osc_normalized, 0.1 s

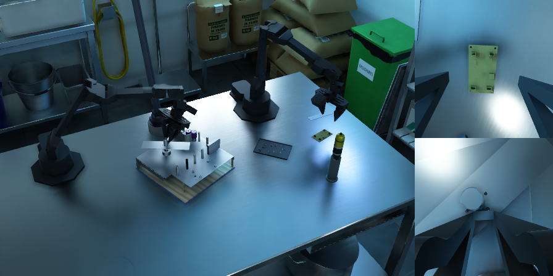R 228 -37 124, 14 -34 -93, -93 -36 0, 17. L 358 654 101, 0 1 -100, 97 22 0, 66. Camera 1635 -504 1308, -71 32 -63, 42 91 -1

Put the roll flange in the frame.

[0.000, 0.000, -0.029, 0.000, 0.000, 0.000, 0.63, 0.000, 0.000, 0.000, 0.000, 0.000, 0.000, -0.99]
